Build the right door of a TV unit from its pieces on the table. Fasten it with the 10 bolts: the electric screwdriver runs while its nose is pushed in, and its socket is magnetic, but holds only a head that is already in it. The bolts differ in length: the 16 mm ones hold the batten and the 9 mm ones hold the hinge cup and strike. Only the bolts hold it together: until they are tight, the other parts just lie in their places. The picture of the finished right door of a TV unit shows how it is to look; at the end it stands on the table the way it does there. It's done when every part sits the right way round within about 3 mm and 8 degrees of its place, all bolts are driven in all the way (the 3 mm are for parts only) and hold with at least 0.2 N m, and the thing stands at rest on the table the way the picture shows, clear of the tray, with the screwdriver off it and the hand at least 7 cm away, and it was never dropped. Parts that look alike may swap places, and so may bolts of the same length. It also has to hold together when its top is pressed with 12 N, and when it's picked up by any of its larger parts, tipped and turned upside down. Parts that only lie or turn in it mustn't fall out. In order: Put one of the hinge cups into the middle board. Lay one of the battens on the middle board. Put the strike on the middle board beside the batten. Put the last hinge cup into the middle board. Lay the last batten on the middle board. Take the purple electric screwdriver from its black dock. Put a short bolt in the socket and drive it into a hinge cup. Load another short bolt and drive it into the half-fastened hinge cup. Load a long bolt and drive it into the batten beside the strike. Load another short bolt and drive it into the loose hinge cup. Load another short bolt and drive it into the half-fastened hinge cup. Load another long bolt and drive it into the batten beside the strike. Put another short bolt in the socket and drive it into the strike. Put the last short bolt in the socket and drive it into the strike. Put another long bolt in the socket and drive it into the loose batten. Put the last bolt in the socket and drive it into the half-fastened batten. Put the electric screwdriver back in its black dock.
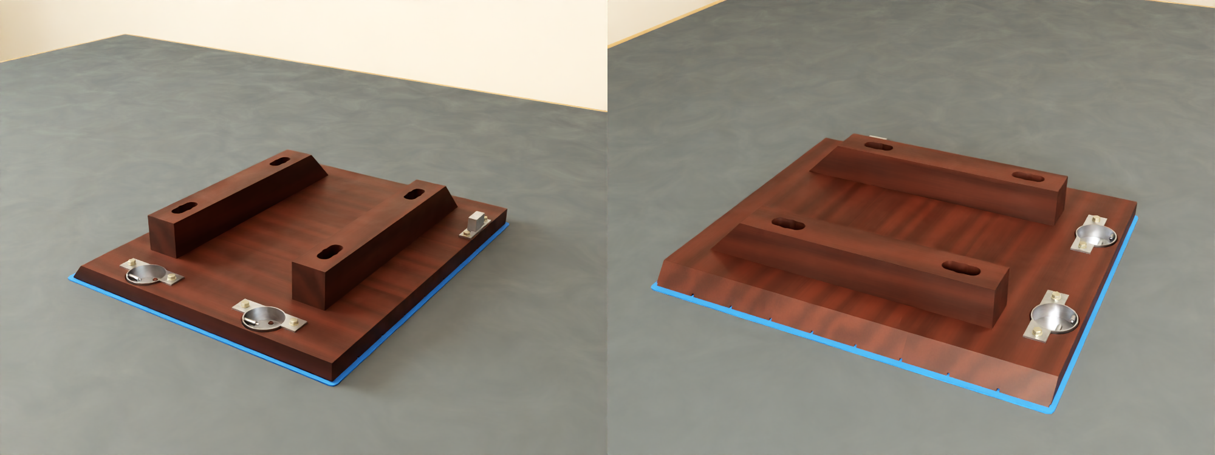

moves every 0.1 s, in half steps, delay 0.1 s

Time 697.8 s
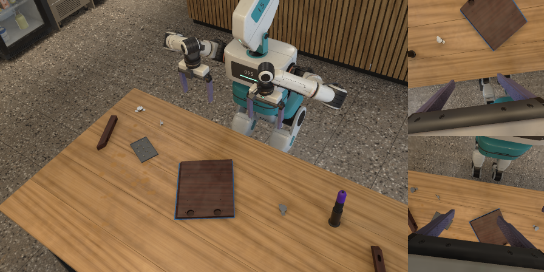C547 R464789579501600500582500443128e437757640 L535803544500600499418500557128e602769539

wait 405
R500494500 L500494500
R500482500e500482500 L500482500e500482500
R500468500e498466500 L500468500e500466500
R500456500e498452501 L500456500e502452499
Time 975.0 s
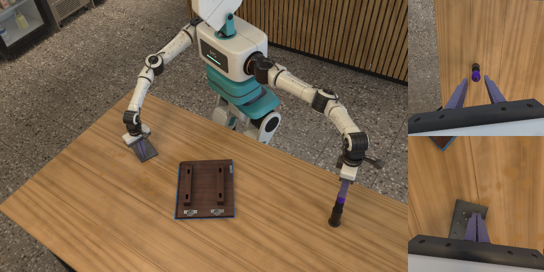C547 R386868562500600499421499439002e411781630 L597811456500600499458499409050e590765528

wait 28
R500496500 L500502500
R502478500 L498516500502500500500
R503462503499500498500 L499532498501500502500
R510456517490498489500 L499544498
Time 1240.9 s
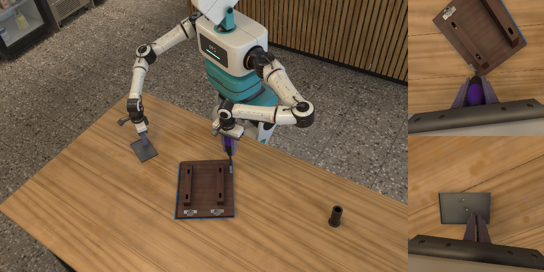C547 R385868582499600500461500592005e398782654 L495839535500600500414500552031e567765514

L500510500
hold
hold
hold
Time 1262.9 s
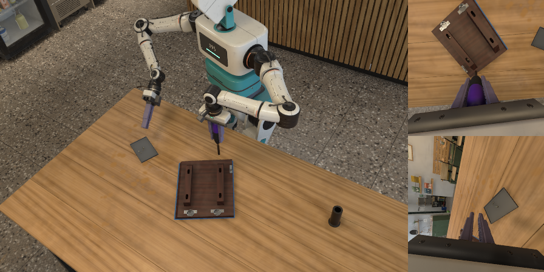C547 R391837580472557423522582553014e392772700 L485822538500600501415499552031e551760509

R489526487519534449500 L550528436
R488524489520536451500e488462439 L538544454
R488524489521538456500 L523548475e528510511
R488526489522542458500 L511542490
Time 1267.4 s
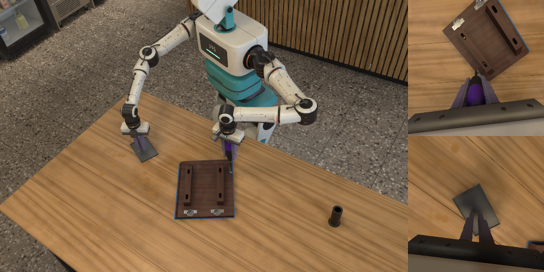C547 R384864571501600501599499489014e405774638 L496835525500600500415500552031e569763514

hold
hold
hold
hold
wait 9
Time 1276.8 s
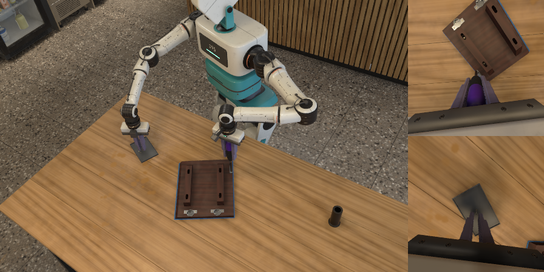C547 R384864571501600501599499489014e405774639 L496835525500600500415500552031e569763514

R502520519500494502500 L497498505
R501520513 L497500503
R499514504 L500502502
L500504500
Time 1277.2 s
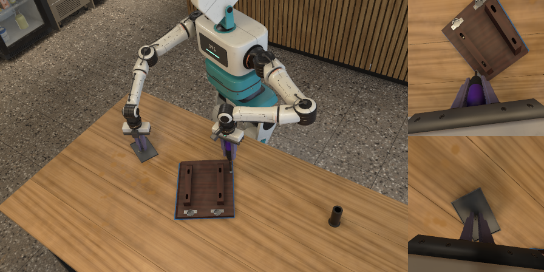C547 R384867574500600501600500492014e403775641 L495835525500600500415500552031e569763514

hold
L498502500
L498504500
hold
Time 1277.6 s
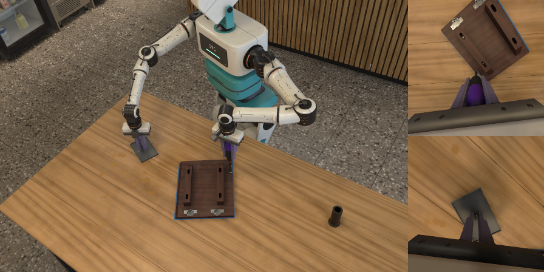C547 R384868574500600501600500492013e403775641 L495836525500600500415500552031e569763514

L500502500
L500502500
hold
hold
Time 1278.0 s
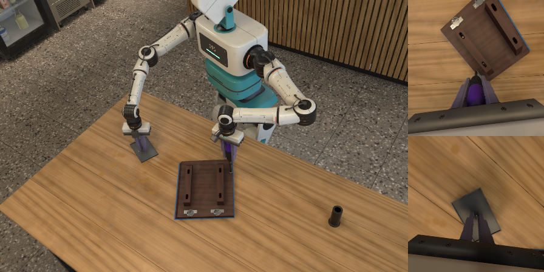C547 R384868574500600501600500492013e403775641 L495837525500600500415500552031e569763514

R500502500500500500495
hold
R500502500500500500495
R500502500500500500497
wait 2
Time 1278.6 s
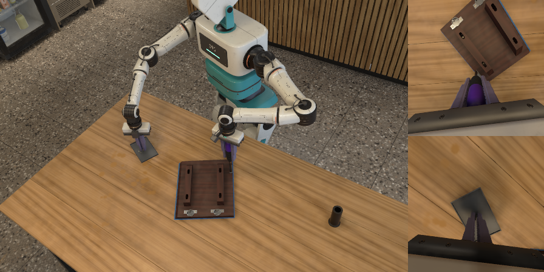C547 R384868574500600501600500492007e403775641 L495837525500600500415500552031e569763514

hold
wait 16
R500502502 L500500500
R504500509 L500504502
R507500514 L501506502
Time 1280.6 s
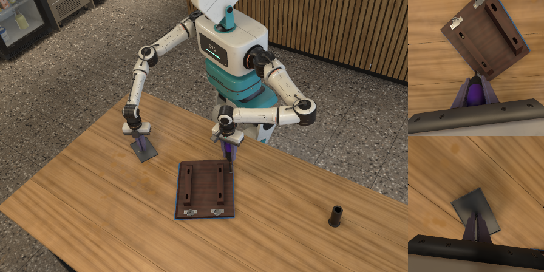C547 R384868574500600500600500492006e403775641 L495837525500600500415500552031e569763514

R504500509 L500506500
R501500504500500498505 L500508500
hold
R500500500500500500500
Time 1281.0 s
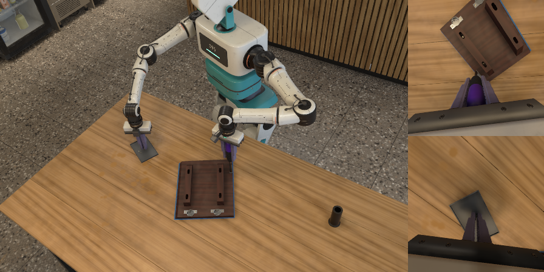C547 R385868576501600501600499492006e402775643 L495838525500600500415500552031e568763514

hold
hold
hold
R499500496 L500506500
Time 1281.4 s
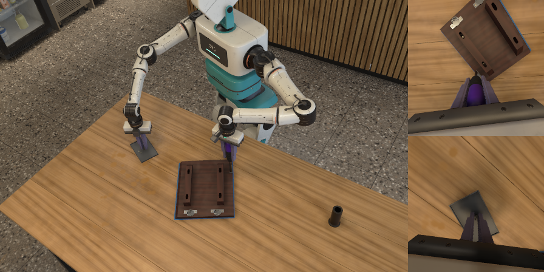C547 R385868576500600500600500492011e402775644 L495838526500600500415500552031e568763514

R499500485 L500508498
R500500482 L500510498
hold
hold
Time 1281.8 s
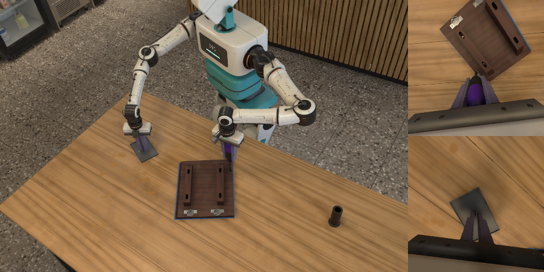C547 R385867573500600501600500492011e404775641 L495839525500600501415500552031e568763514

R498500500500500500496
R499500498
hold
hold
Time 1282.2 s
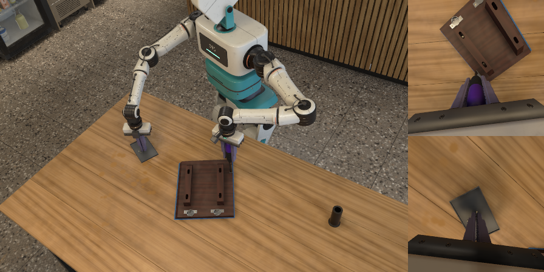C547 R385867573500600501600500492005e404776640 L495839525500600500415500552031e568764514

hold
R501500502
R501500504
R501500506 L502508500
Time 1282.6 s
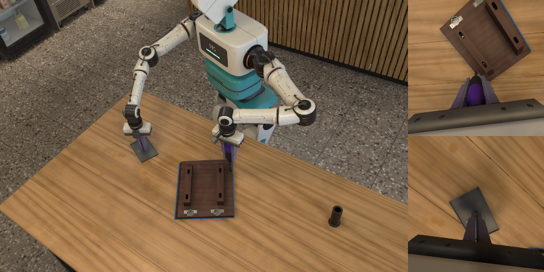C547 R385867573500600501600500492005e404775641 L495839525500600500415500552031e568764514

R502500507
R501502504
L500506500
hold
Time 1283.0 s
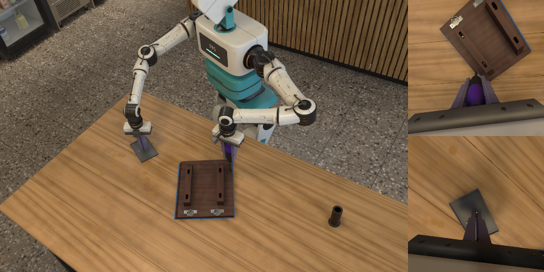C547 R386868574500600500600500492005e403775642 L495839525500600500415500552031e569764514

R500502500
hold
L500506500
hold
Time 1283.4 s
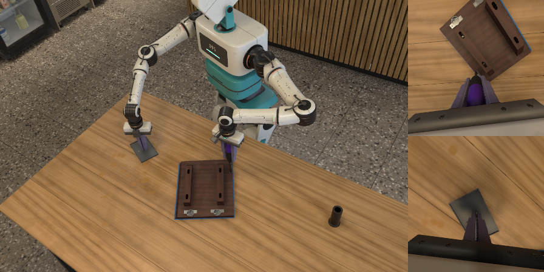C547 R386868574500600500600500492005e403775642 L495839525500600500415500552031e568764514

L500508500
hold
hold
hold
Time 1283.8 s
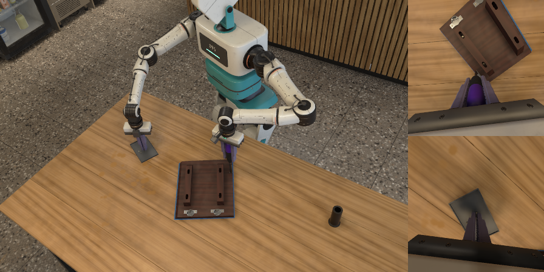C547 R386868574500600500600500492005e403775642 L495839525500600500414500551031e568764514

hold
L500508500
hold
L500508500
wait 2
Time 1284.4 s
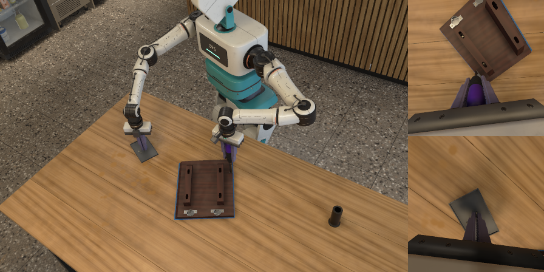C547 R386868574500600500600500492005e403775642 L495839525500600500415500552031e568764514

L498508500
L498510500
R500502500500500500497 L500510498
hold
hold
